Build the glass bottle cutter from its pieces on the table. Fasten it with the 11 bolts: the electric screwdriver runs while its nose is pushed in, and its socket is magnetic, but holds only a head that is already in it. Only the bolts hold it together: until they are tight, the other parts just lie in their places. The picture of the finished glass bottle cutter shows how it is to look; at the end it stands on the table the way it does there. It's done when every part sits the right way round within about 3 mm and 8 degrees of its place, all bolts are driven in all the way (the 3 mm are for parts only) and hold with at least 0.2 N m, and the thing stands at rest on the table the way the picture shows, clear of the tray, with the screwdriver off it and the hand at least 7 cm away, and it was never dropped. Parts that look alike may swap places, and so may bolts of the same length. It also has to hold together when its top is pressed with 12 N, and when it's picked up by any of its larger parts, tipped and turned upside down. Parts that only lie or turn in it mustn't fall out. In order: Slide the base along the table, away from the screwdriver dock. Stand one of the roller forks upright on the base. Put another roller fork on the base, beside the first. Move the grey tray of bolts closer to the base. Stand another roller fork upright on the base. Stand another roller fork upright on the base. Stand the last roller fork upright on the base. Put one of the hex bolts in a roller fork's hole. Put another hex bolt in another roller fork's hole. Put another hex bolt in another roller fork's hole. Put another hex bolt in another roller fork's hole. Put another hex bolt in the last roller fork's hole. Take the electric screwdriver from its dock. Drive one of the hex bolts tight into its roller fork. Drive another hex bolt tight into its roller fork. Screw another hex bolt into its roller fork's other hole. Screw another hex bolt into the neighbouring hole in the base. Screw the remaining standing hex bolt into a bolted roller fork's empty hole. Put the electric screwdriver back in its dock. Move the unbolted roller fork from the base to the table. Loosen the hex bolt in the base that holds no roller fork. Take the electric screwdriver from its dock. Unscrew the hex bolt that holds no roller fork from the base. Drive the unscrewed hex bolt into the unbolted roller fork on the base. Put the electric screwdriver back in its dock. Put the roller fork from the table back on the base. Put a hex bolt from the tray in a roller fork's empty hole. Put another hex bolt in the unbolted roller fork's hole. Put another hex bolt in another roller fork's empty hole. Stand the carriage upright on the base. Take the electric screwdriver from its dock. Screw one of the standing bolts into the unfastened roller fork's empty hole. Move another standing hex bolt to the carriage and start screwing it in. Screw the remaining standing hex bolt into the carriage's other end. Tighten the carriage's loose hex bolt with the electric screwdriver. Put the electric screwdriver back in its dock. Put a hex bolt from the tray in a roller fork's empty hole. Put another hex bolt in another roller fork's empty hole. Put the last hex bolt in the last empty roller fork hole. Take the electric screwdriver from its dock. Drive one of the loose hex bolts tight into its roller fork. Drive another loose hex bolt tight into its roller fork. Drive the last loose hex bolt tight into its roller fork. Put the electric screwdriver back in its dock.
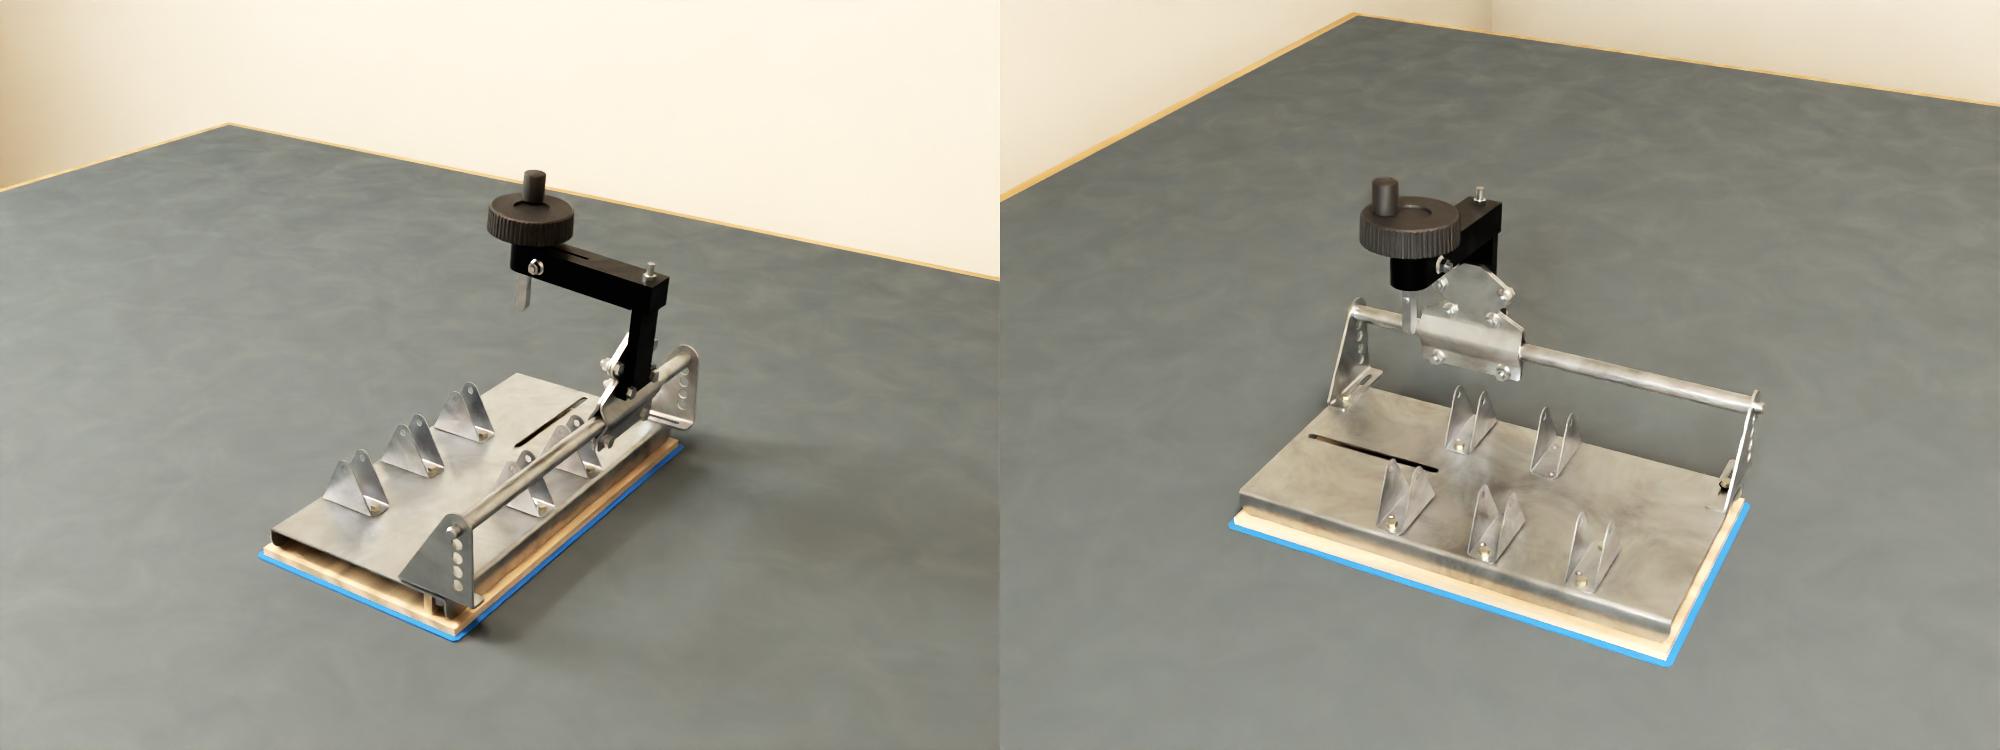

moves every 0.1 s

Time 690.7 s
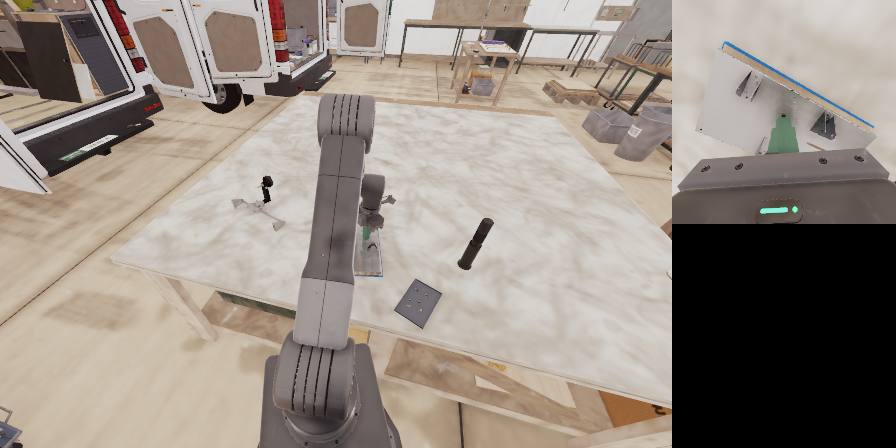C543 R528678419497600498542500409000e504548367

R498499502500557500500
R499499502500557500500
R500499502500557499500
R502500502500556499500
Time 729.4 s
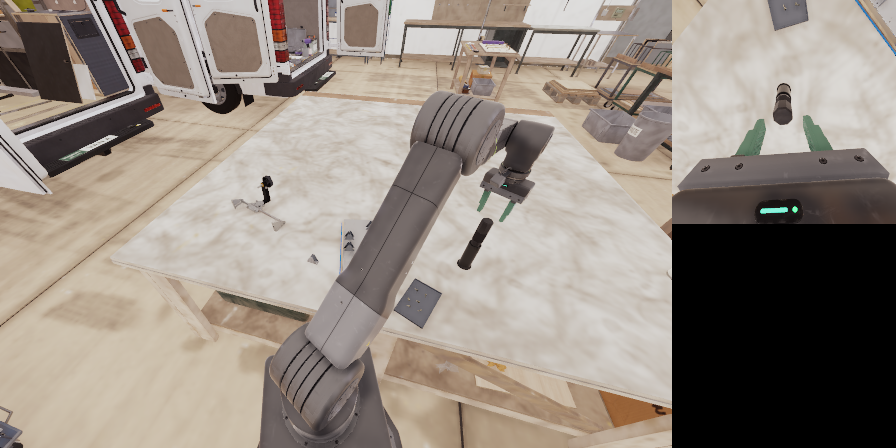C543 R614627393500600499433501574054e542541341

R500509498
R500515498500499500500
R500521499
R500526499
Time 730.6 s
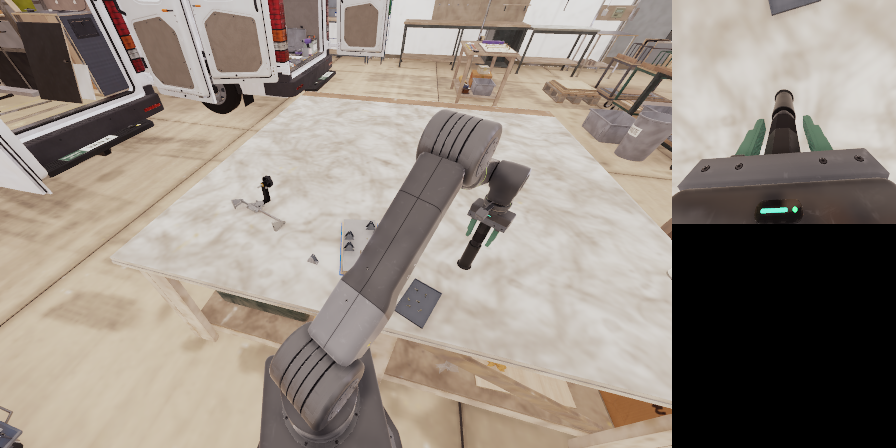C543 R614654393500600499432501574054e548550347

hold
R499502499
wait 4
R499502499500500500460
R499502499500500500460
R499502499500500500460
hold
hold
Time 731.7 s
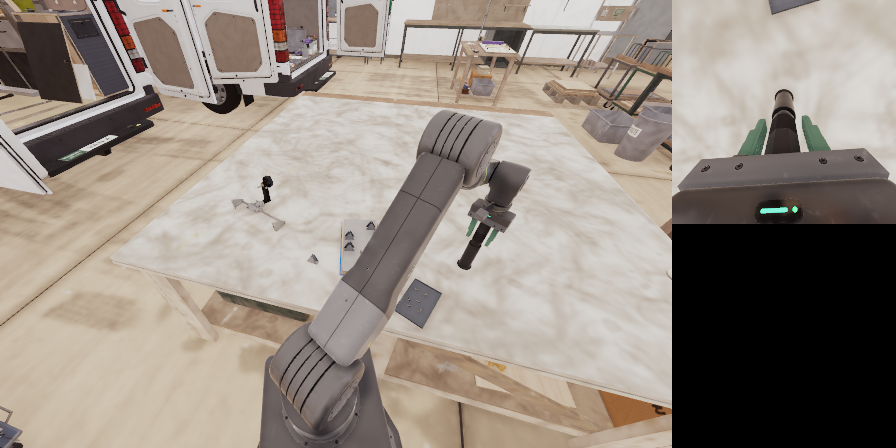C543 R615654393500600500432500574039e548550347

R499502498500500500461
hold
hold
hold
R499502499
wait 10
R499499499
R499494499
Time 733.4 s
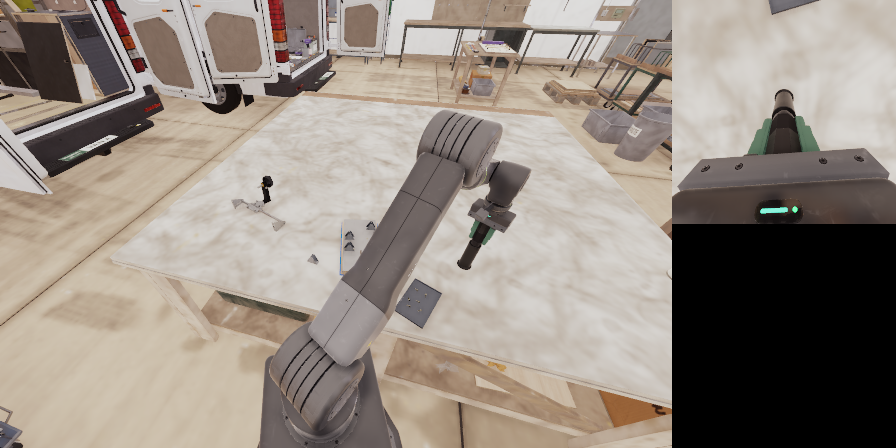C543 R615654393500600500432500574032e548550347

R499485499
R499473499
R500466500
R501463501
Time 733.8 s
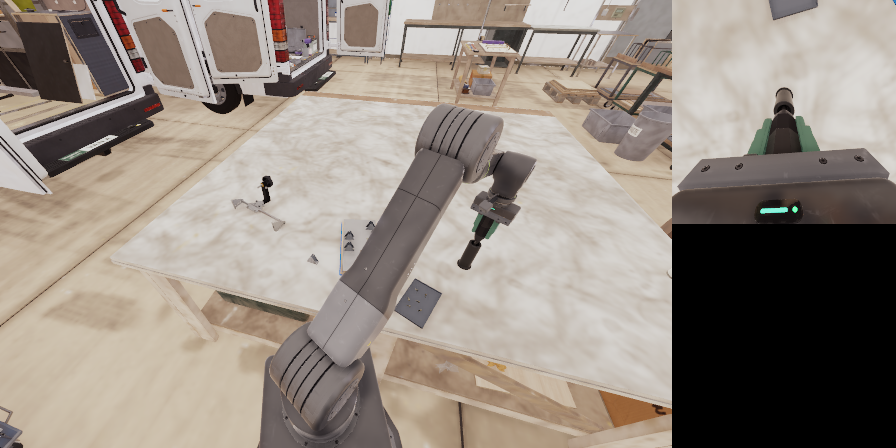C543 R614645393500600500432501574032e546546345

R501461500
R500459499
R500461497
R500467496
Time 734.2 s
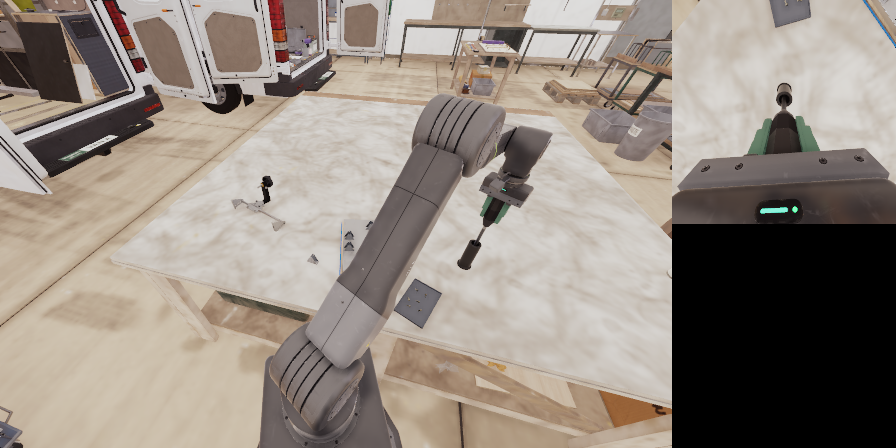C543 R615629393500600500432501574032e543542341

R499475497
R498482499
R498490500
R499495499
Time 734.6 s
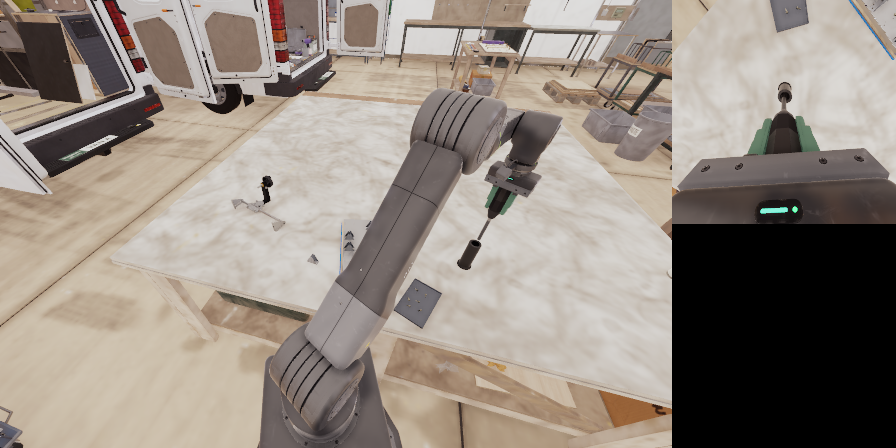C543 R615621393500600500432501574032e542540340

R499498499
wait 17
R498497499
R497495499
R492493501500502500500
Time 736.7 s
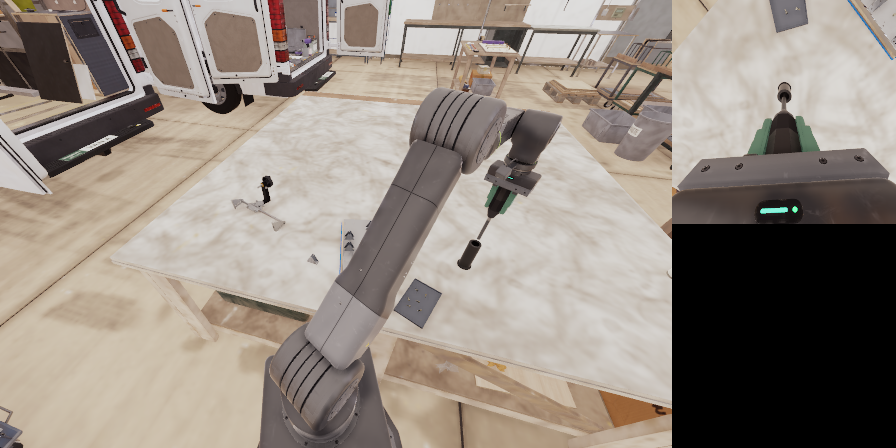C543 R614621393500600500432501574032e541540340

R483492504500504500500
R473492507500506500500
R464495509500509500500
R458497511500510500500
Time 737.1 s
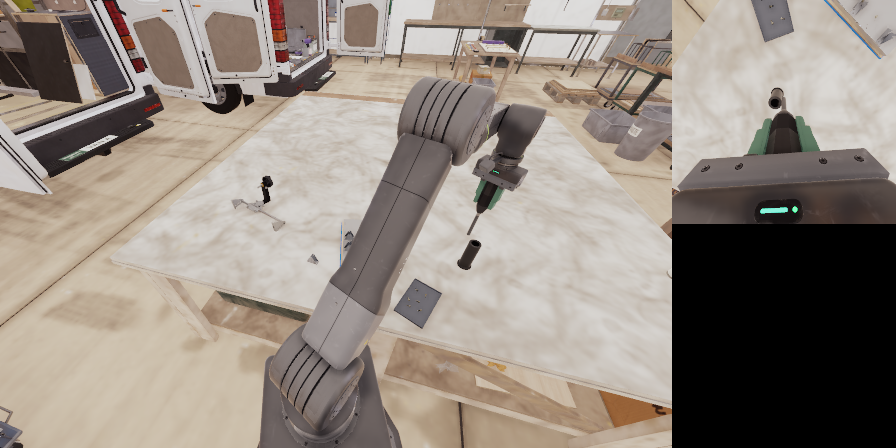C543 R604619396501600500439501579032e535536339

R456499512500510500500
R457500512500510500500
R460503513500511500500
R462506513501511500500
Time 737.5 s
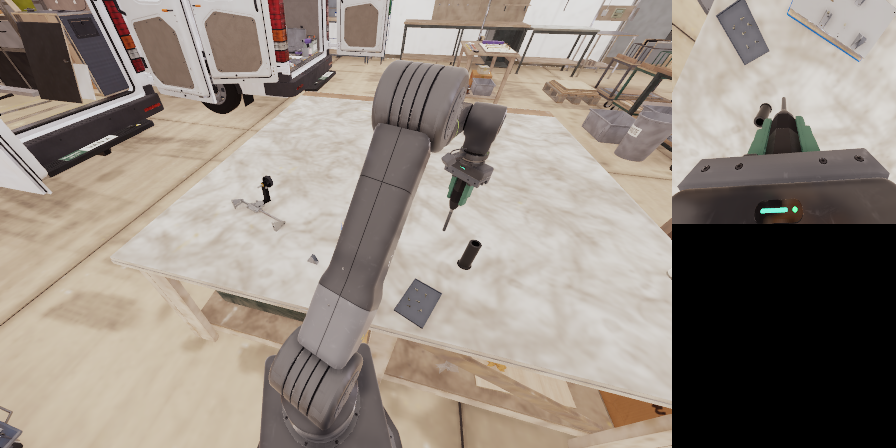C543 R587620402501600499452501588032e525531339

R462509512500510500500
R461510510500510500500
R459510510500511500500
R458509510501511500500
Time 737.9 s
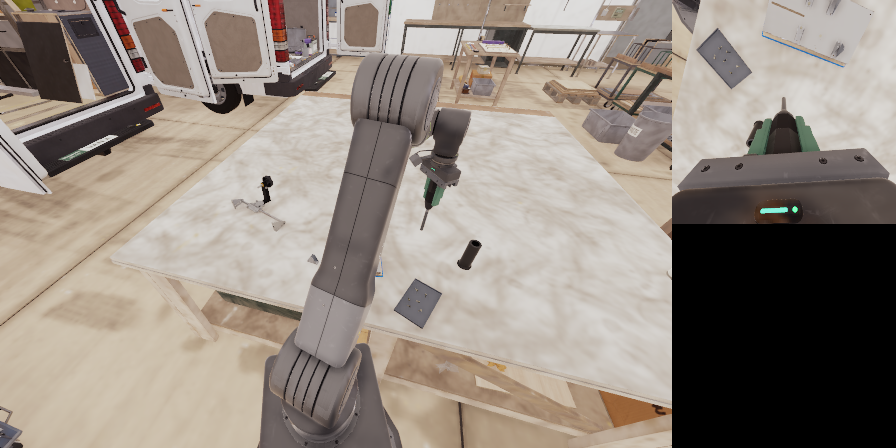C543 R570625407501600499467501594032e518529340

R459509511501510500500
R461511511500510500500
R462513511500510500500
R462515510500510500500
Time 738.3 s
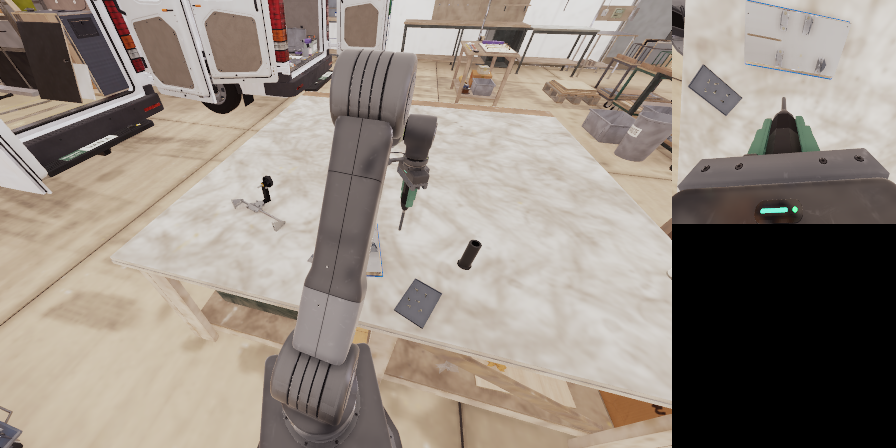C543 R556629412501600499480501598032e511529343

R462515509500511500500
R463517509500511500500
R464520510501510500500
R468520510501509500500
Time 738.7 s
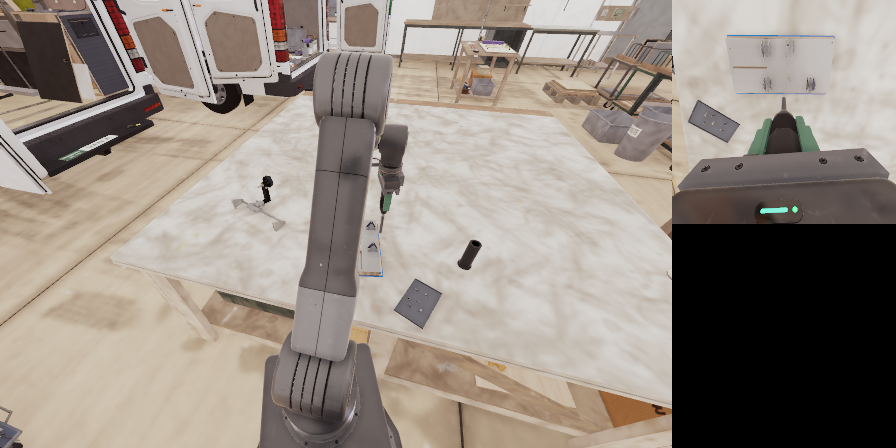C543 R538639417502600499497501600032e505530347

R474516508500507500500
R482512504500505501500
R490507501
R496503500
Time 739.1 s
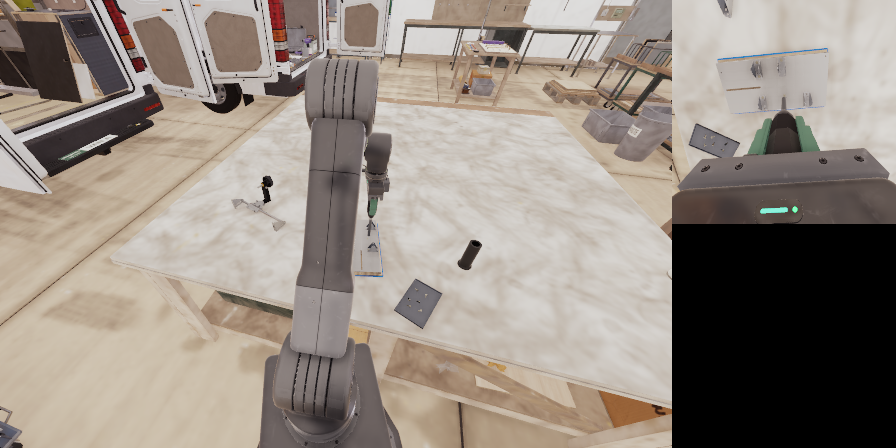C543 R530645420501600499505501600032e502532350

R498500500
hold
hold
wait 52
R499499499
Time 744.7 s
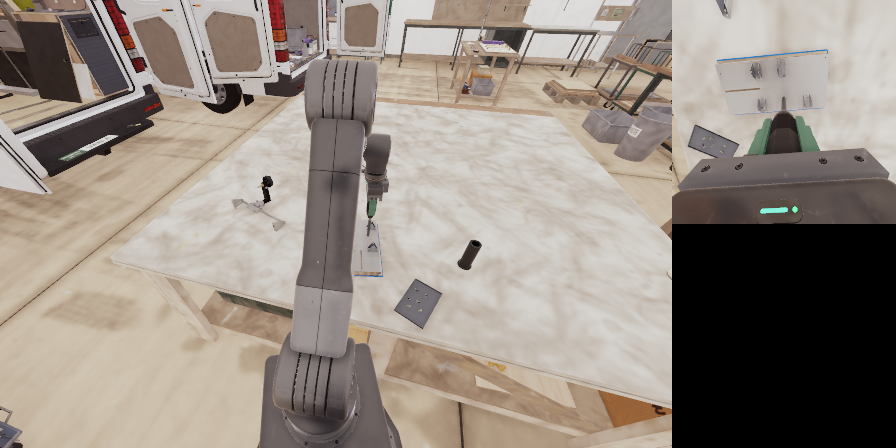C543 R530645420501600500505500600032e501532350

R499500499
R500503500
R500505500
R500505499
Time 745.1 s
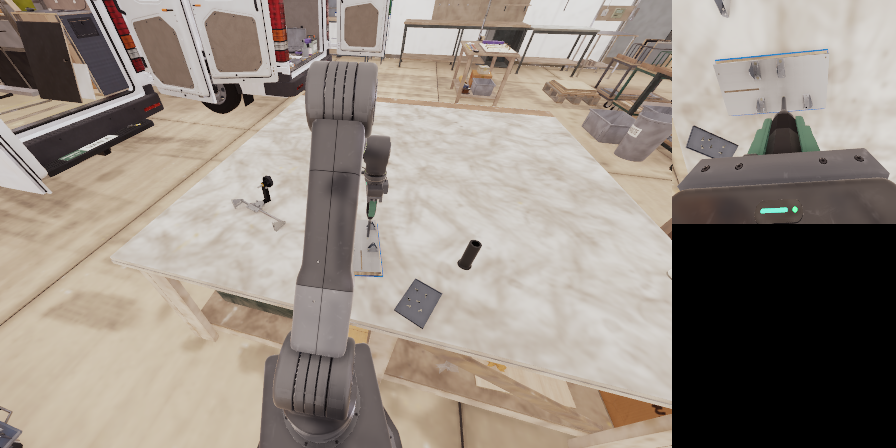C543 R530647420501600500505500600032e502533352

R500503499
R500502499500505499500
R500501500500510499500
R499500499500513500500
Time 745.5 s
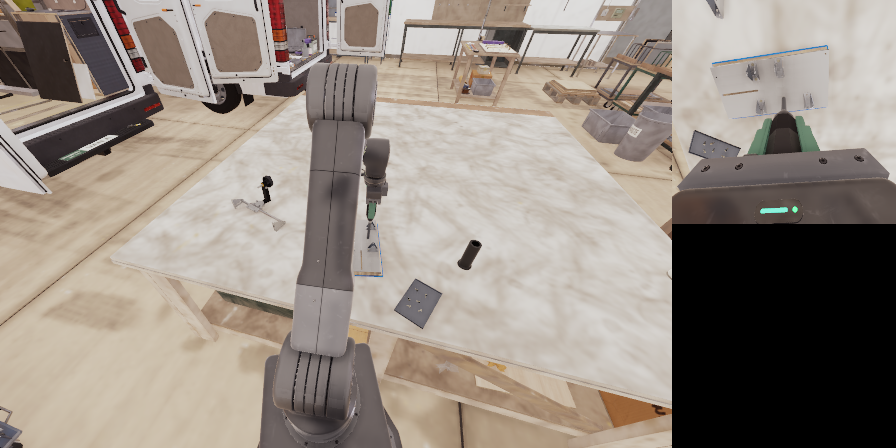C543 R530649420502600499512501599032e502534352

R498500499501514500500
R498500498501514500500
R499500498500514500500
R500500498500514500500
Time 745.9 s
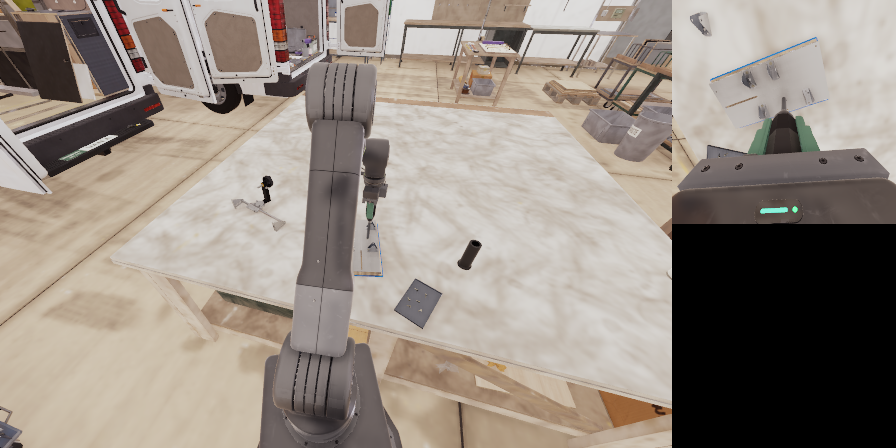C543 R530649420502600500532500595032e502534352

R500500498500514500500
R500500499500514500500
R500500500500514500500
R500500500500514500500
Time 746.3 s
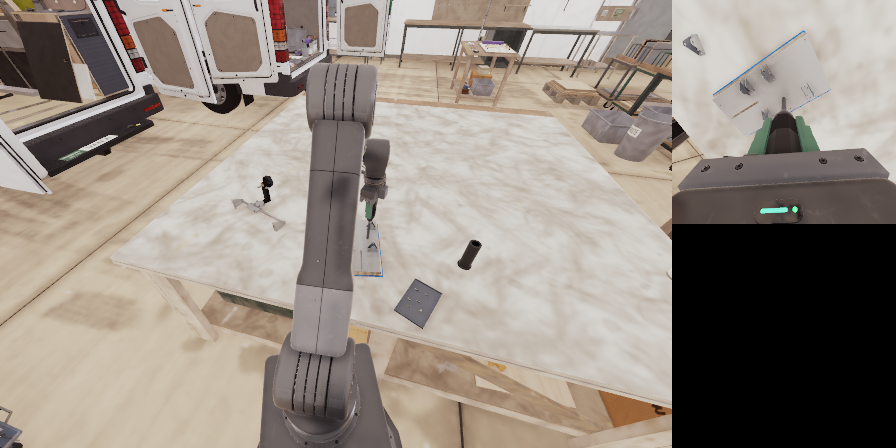C543 R530649420501600499551500586032e502534353

R499498500500514500500
R499497499501514500500
R499497498501514499500
R499498498501514500500
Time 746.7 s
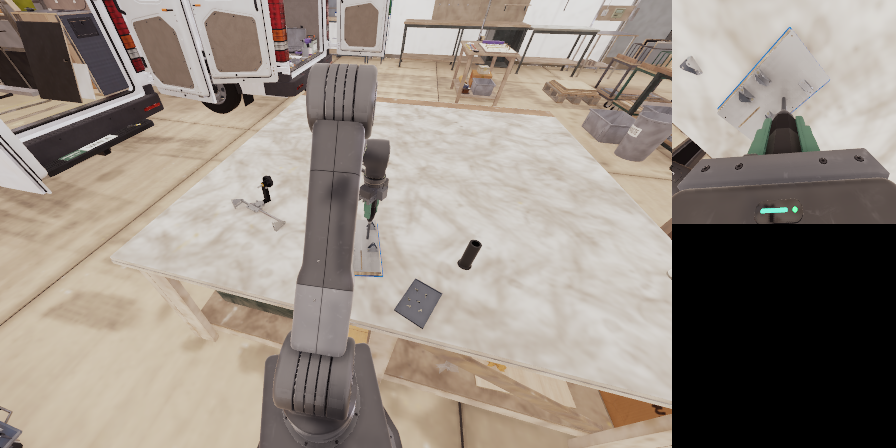C543 R530649420501600499568500573032e502534352

R499498498500514500500
R500498498500514500500
R500498498500514500500
R501498499500514500500
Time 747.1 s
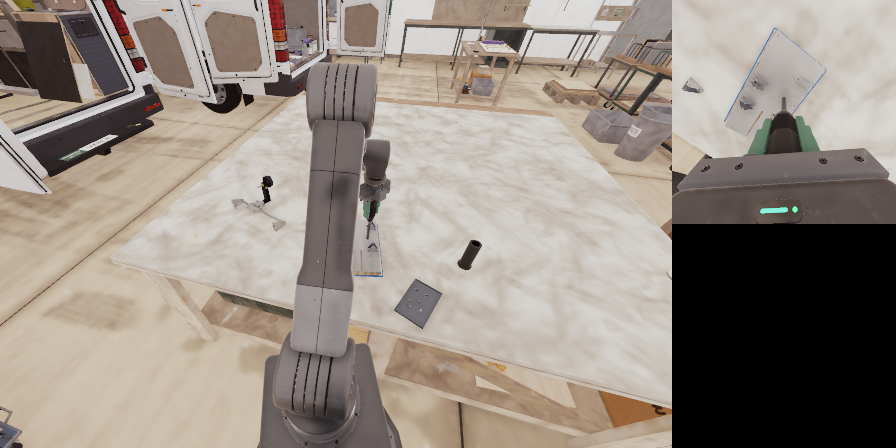C543 R530649420500600500582500558032e502534352

R500498499499514500500
R500498499499514499500
R499497499500514499500
R499497499500514499500
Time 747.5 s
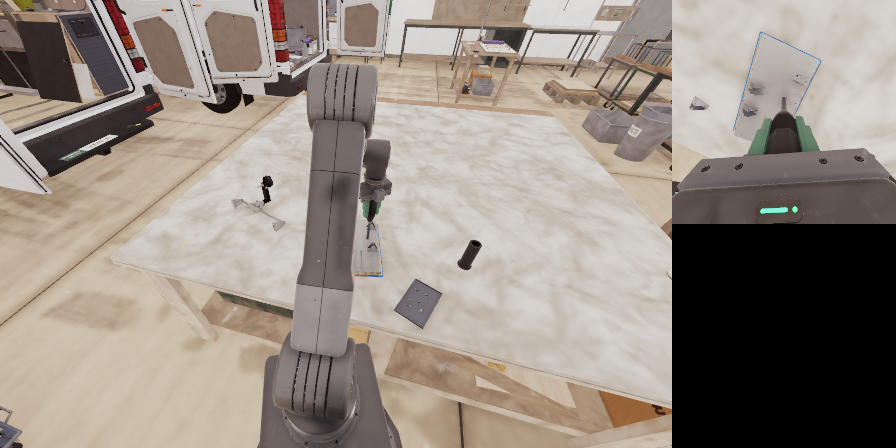C543 R530649420500600499592500539032e502534352

R499497499500514500500
R500498499500510500500
R500500499
hold
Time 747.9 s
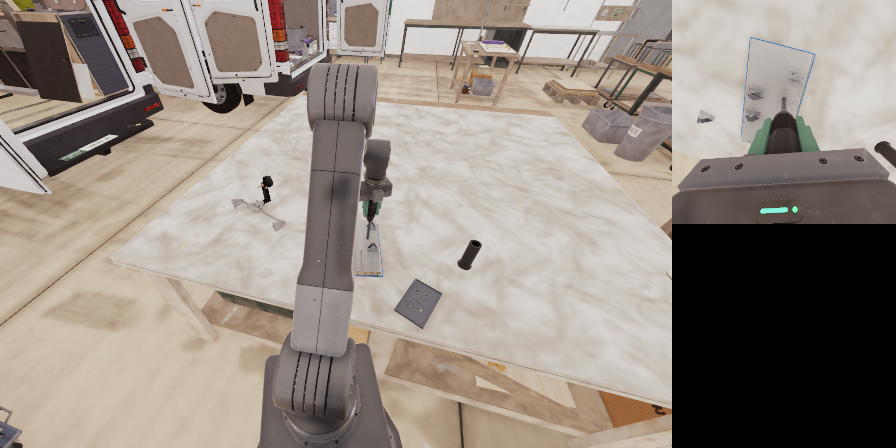C543 R530649420500600499597500526032e502534353

hold
hold
hold
hold
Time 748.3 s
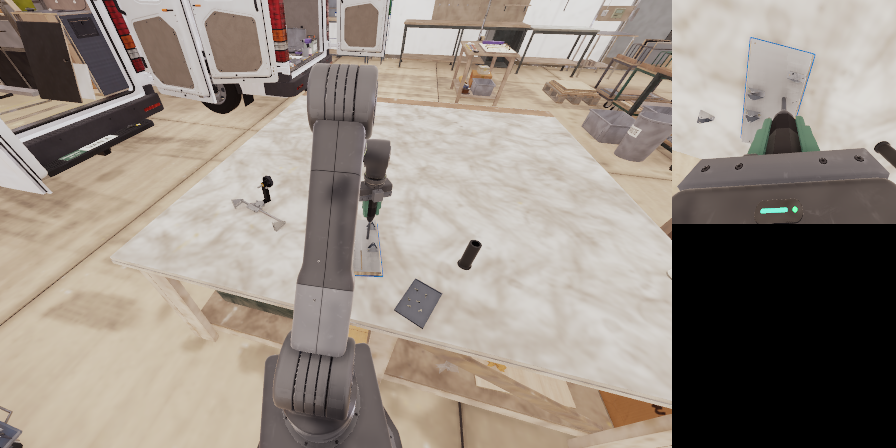C543 R530649420500600499597500526032e502534353

hold
hold
hold
hold
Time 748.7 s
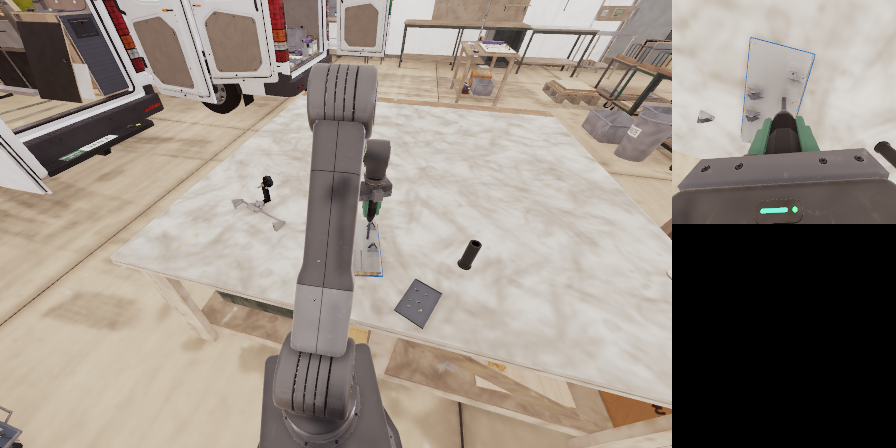C543 R530649420500600499597500526032e502534353

hold
hold
hold
hold
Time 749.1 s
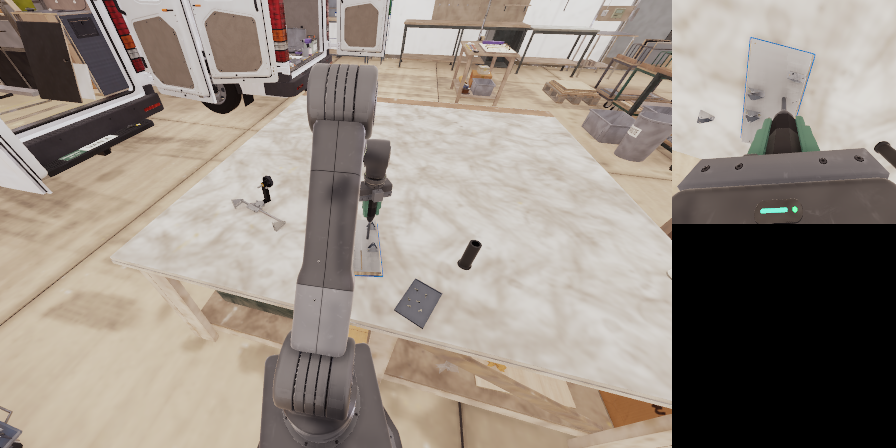C543 R530649420500600499597500526032e502534353

hold
hold
hold
hold
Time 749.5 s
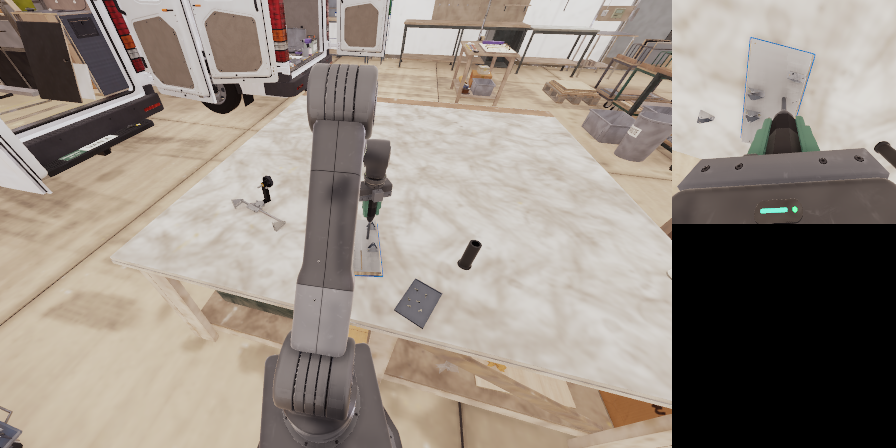C543 R530649420500600499597500526032e502534353

hold
hold
hold
hold
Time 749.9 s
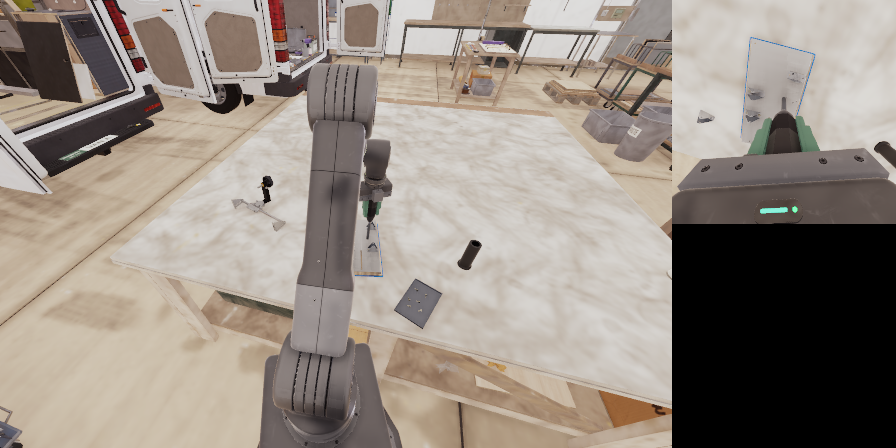C543 R530649420500600499597500526032e502534353

hold
hold
hold
hold
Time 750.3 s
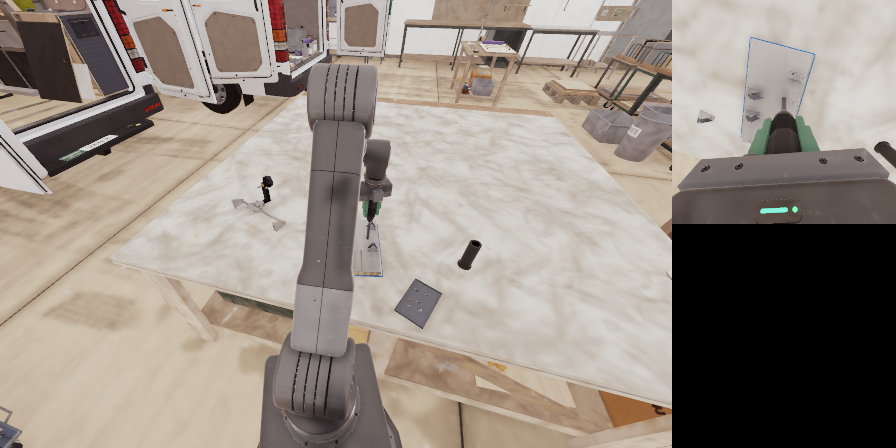C543 R530649420500600499597500526032e502534353

hold
hold
hold
hold
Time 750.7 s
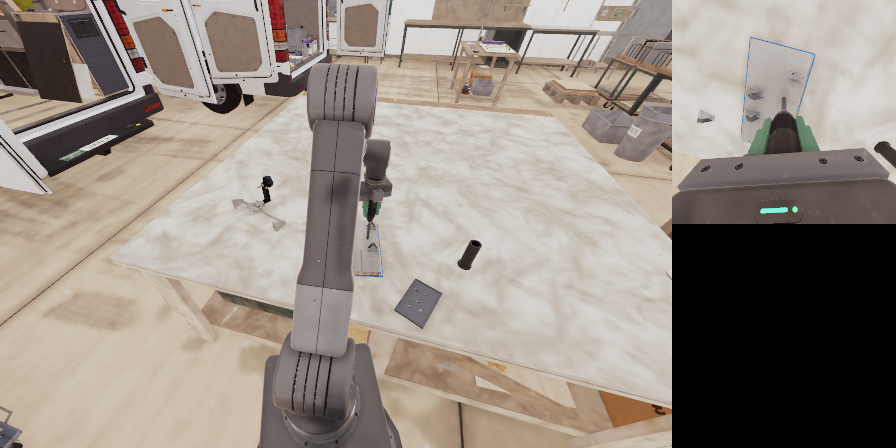C543 R530649420500600499597500526032e502534353

hold
hold
hold
hold
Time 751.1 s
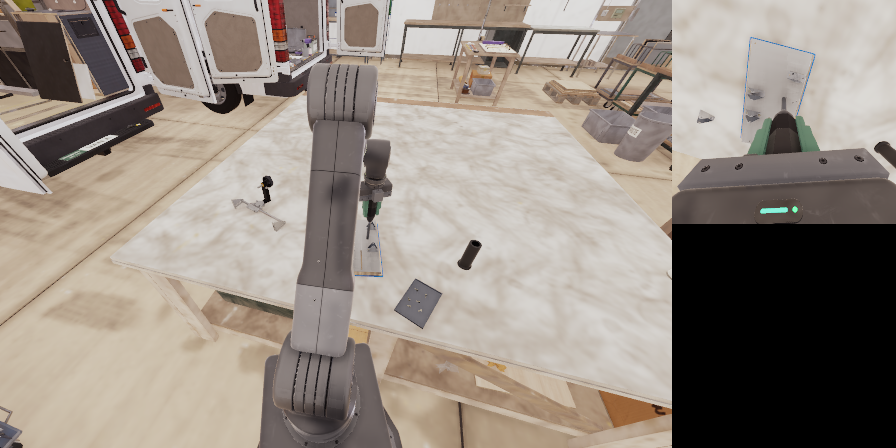C543 R530649420500600499597500526032e502534353

hold
hold
hold
hold
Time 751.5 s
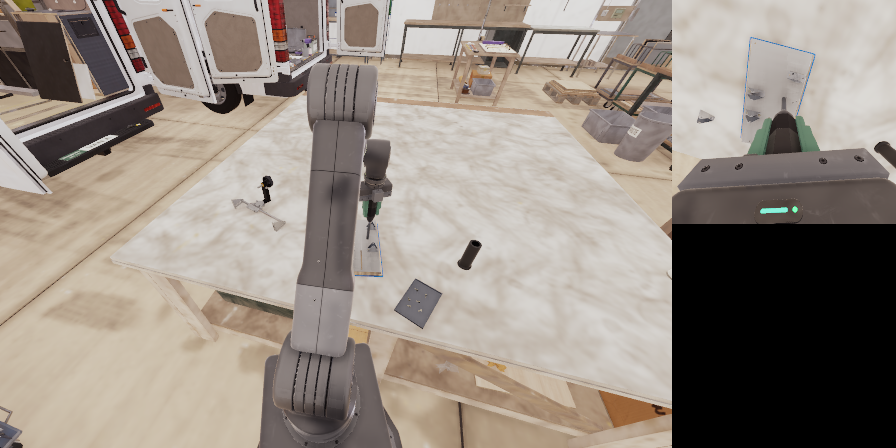C543 R530649420500600499597500526032e502534353

hold
hold
hold
hold
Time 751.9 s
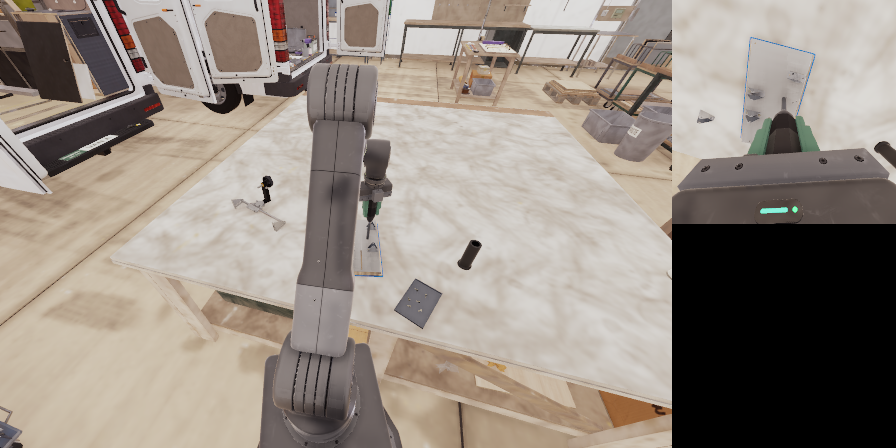C543 R530649420500600499597500526032e502534353

hold
hold
hold
hold
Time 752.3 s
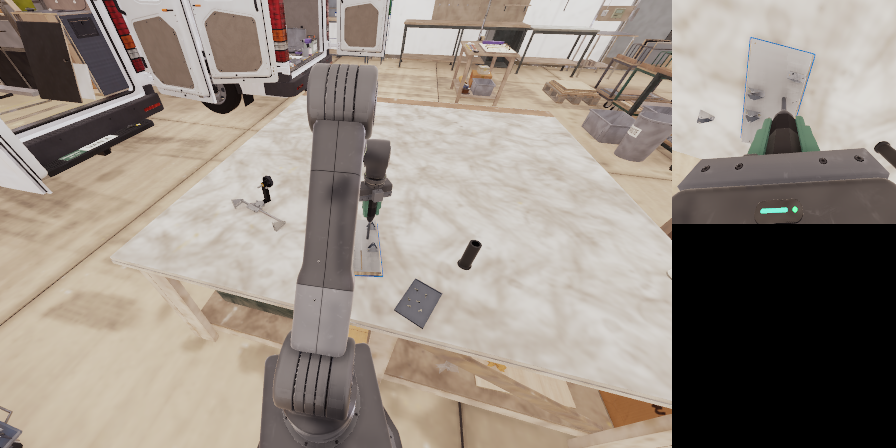C543 R530649420500600499597500526032e502534353

hold
hold
hold
hold
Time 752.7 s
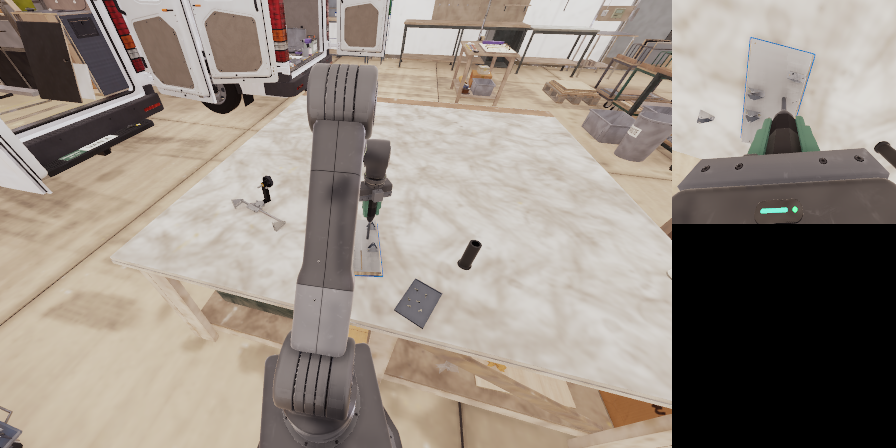C543 R530649420500600499597500526032e502534353

hold
hold
hold
hold
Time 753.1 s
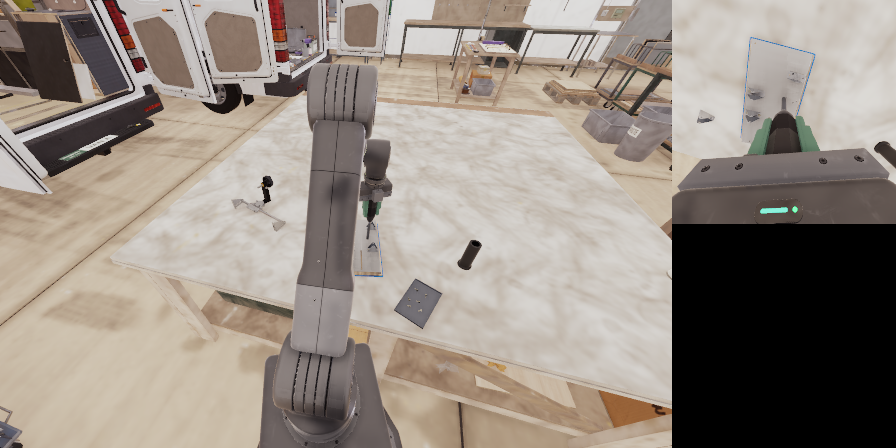C543 R530649420500600499597500526032e502534353

hold
hold
hold
hold
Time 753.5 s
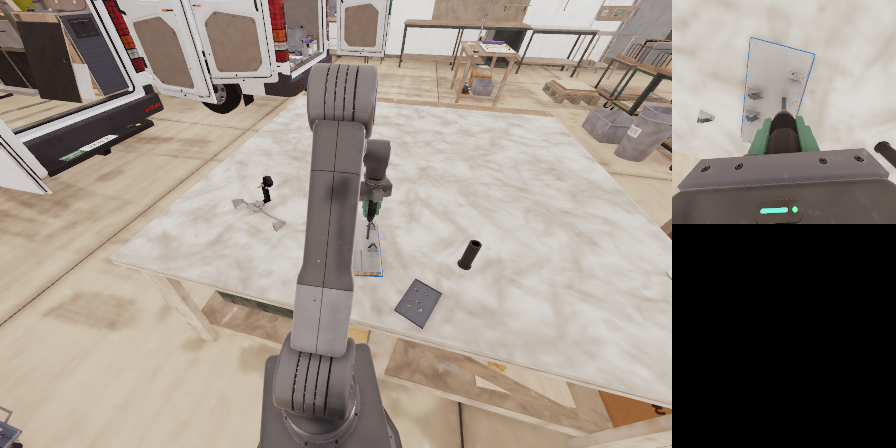C543 R530649420500600499597500526032e502534353

hold
hold
hold
hold
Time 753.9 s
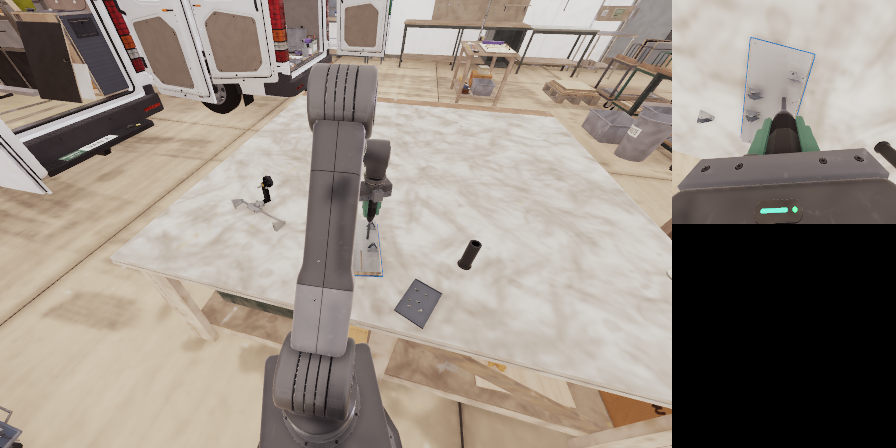C543 R530649420500600499597500526032e502534353

hold
hold
hold
hold
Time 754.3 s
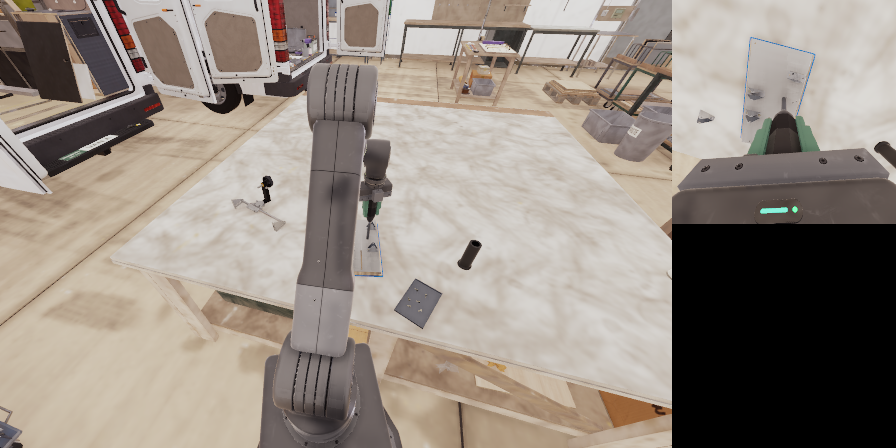C543 R530649420500600499597500526032e502534353

hold
hold
hold
hold
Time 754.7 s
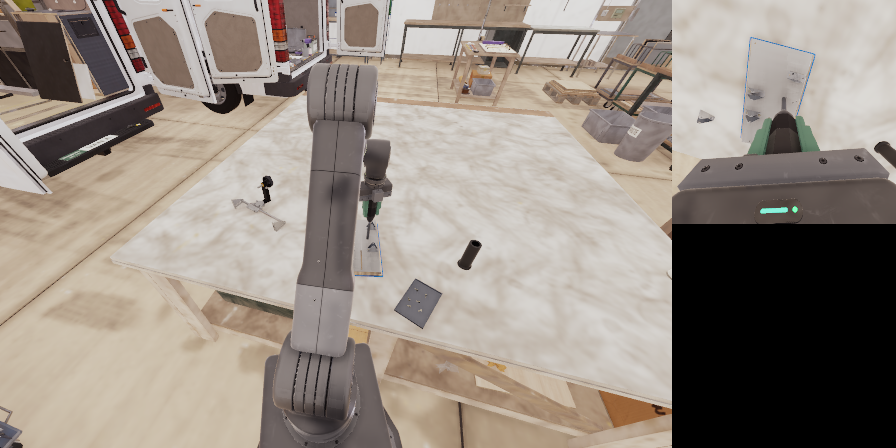C543 R530649420500600499597500526032e502534353

hold
hold
R500500499500488500500
R500500499500467500500
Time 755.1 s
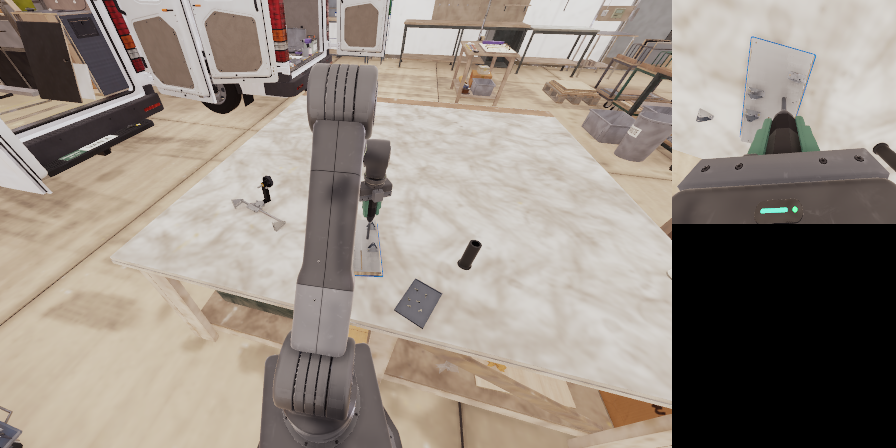C543 R530649420500600499596500528032e502534353

R500500499500452500500
R500500499500446500500
R499500499500445500500
R499500499500445500500
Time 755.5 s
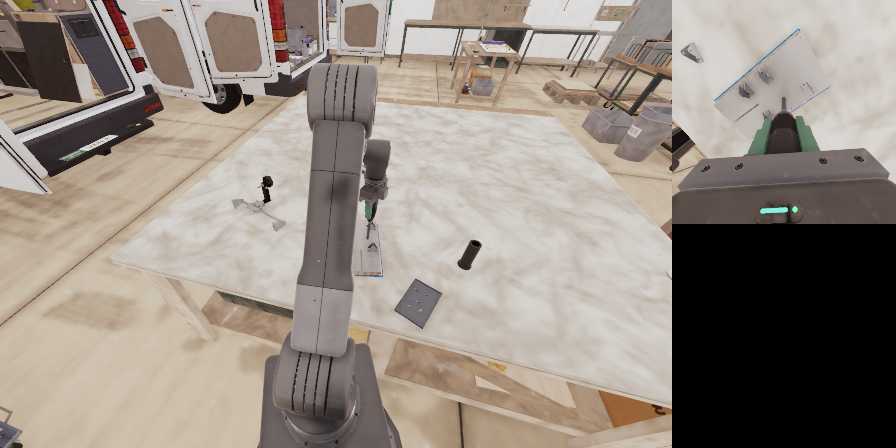C543 R530649420501600499547500588032e502534353

R499500500499445501500
R499500500499445501500
R498500499500446501500
R498500498500446501500
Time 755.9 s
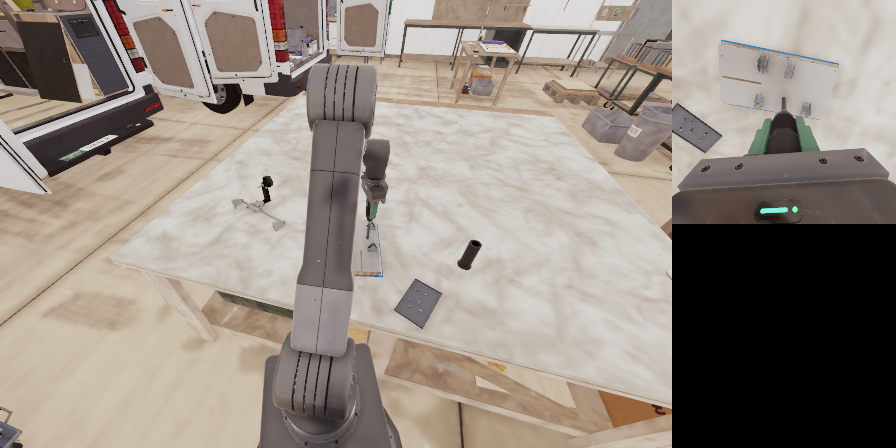C543 R530649421501600499478501598032e502534353

R498500499499445501500
R499500499499445501500
R499500499499446501500
R499501498499446501500
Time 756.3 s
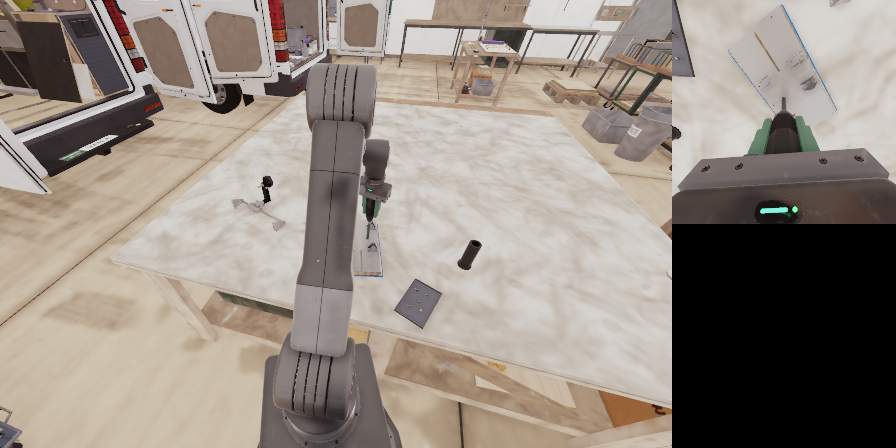C543 R530649421501600500410501544032e502534353

R499501498499445500500
R498500498499445500500
R499499498499446500500
R499500498499446501500
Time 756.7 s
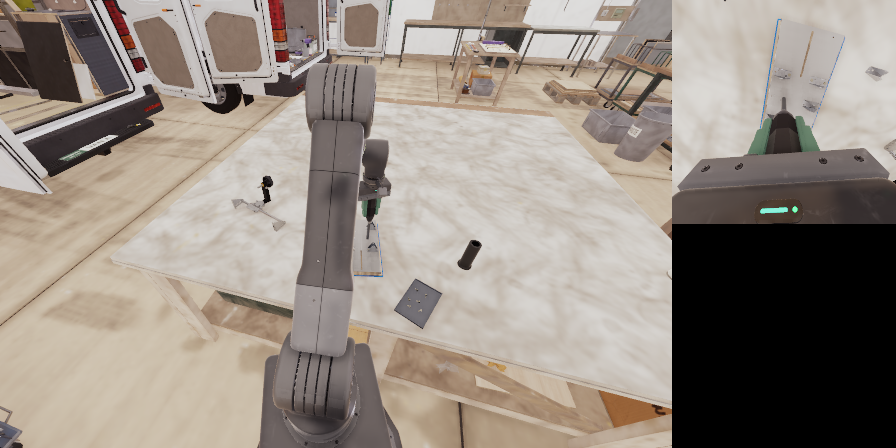C543 R529649421501600500406501465032e501534353

R499500498499445501500
R499500498499445500500
R499500498499445500500
R500500498499446500500
